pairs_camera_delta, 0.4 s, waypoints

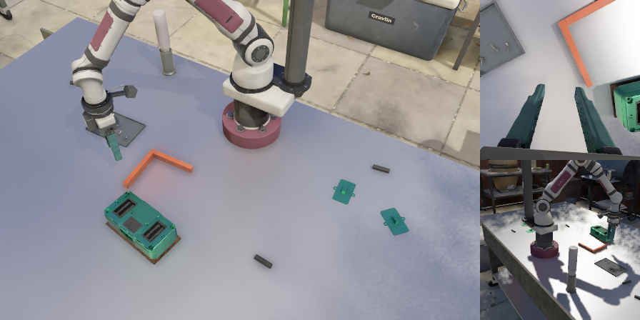R -321 -28 1129, 2 64 76, 50 65 -56, 43. Camera 936, -1 -64 -77

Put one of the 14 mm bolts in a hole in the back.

position x=-40 y=-59 z=+63 rotation rx=+0.4 ry=+5.7 rz=+7.2 grip=-10
